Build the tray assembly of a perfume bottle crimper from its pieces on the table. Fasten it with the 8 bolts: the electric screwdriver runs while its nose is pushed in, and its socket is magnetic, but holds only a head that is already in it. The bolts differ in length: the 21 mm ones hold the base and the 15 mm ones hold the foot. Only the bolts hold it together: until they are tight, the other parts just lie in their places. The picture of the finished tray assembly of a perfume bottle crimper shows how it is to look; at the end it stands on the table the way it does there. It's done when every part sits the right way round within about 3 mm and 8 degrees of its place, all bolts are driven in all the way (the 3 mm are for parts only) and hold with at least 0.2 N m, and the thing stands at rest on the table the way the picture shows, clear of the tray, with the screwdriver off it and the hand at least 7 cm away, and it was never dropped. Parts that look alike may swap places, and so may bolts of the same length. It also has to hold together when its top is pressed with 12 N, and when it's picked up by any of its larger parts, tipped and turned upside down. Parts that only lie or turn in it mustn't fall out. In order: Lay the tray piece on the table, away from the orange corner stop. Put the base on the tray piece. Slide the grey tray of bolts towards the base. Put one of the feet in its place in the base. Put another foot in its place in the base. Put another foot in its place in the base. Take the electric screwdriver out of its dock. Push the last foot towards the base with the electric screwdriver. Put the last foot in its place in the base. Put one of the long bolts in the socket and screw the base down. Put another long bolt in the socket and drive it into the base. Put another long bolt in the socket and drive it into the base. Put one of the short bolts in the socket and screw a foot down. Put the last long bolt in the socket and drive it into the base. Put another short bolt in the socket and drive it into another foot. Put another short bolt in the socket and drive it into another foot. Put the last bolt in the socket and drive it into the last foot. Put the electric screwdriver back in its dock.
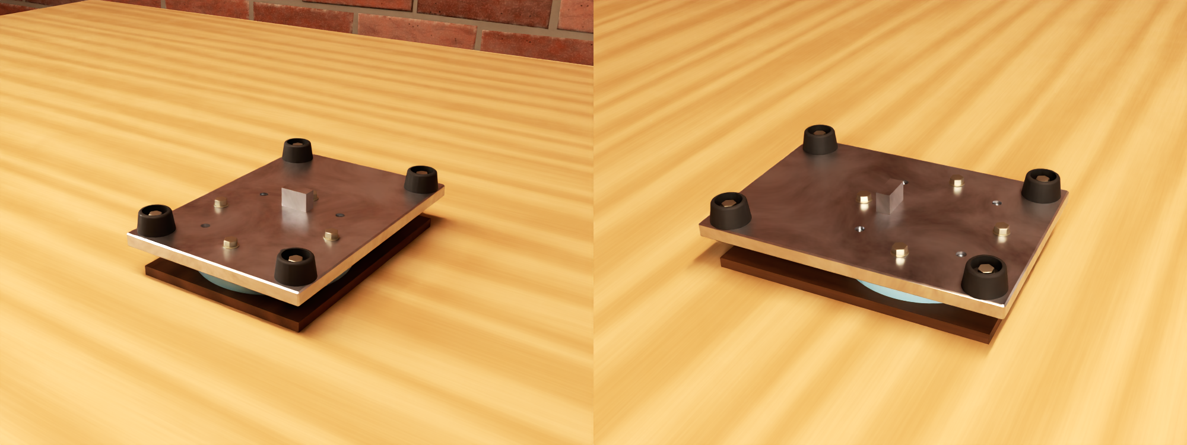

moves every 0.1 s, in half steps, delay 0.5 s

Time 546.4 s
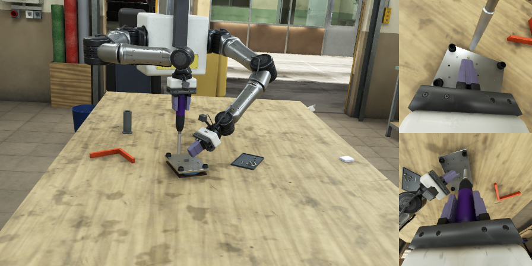C519 R490608612501600501406501465032e411565635 L501653616429554454448505585002e574581692

L541508518471548468500
L545508519471548466500
L545504517471548466500e511482505
L545506517474550465500e516492510
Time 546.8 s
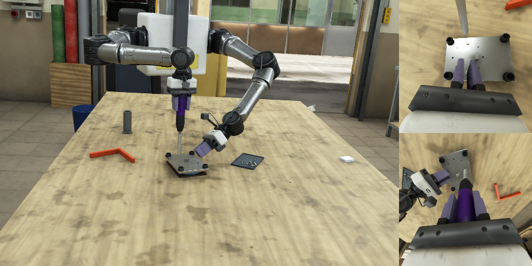C519 R490608612501600501406501465032e411565635 L509654620428560464482534592011e577577693

L545508517474548465500e519498513
L545510517476548463500e521500514
L546508515476548463500e519500513
L546508515477548461500e517498513
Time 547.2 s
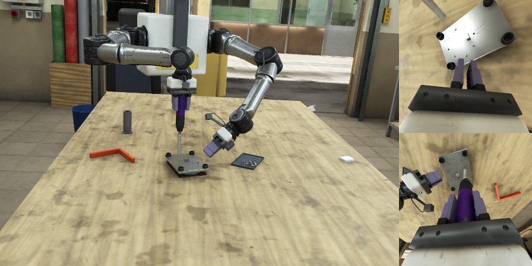C519 R490608612501600501406501465032e411564635 L519655624433570475524552582011e579572694

L548506514477548461500e516490510
L550510516479548460500e516494510
L550508516481548458500e516492510
L550506514481546458500e514488510
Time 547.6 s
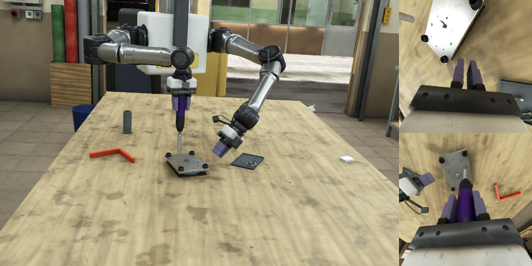C519 R490609612501600501406501465032e411564635 L528657628446582483564553555011e583573697

L550508513484546457500e514492510
L550502513484544455500e511484507
L546506513486540457500e509488506
L533510508491528471500
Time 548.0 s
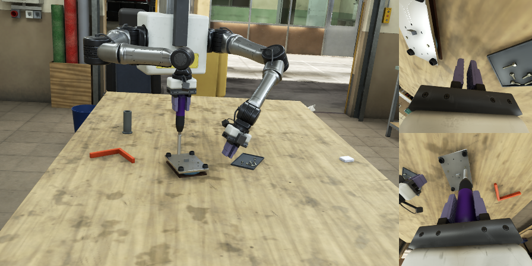C519 R490608612501600501406501465032e411564635 L539659632466593484591537520011e587571699

L518516502496516484500e503512505
L506512500
hold
hold
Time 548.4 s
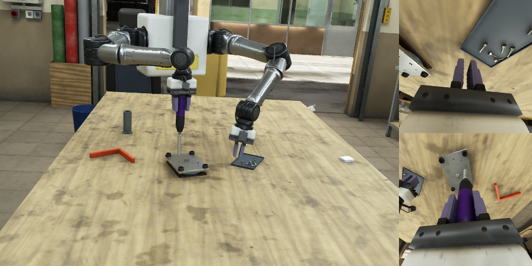C519 R490608612501600501406501465032e411565635 L550660634491598480599506486011e590568701

hold
hold
hold
hold
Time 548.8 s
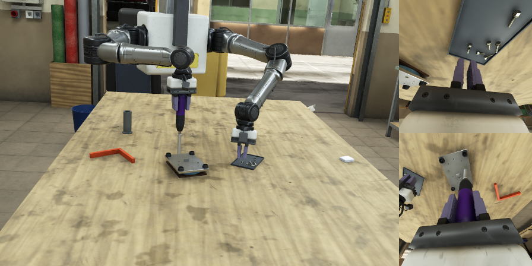C519 R490608612501600501406501465032e411564635 L552663635496598479598499479011e590570701

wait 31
L500504500
L501512502500498500500
L503520505500496500500
L504528507
L503528505498498500500
L501522502
L500512500500498500500
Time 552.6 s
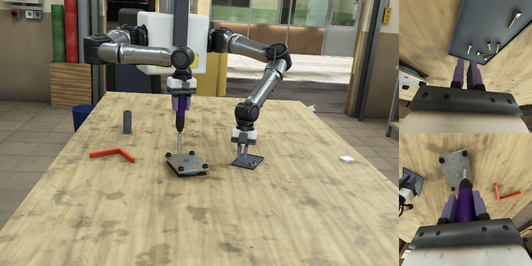C519 R490608612501600501406501465032e411564635 L552663635496598479598499479011e590571701

hold
hold
hold
L500504500500500500496
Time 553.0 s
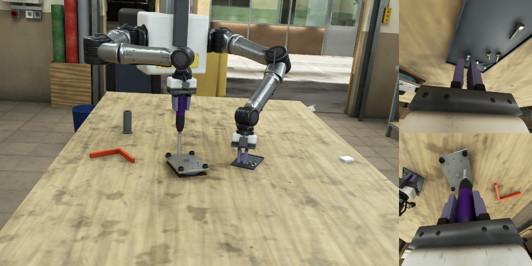C519 R490608612501600501406501465032e411564635 L553668636497597478598499481011e589574702

hold
L500504500500500500496
hold
L500504500498500500497
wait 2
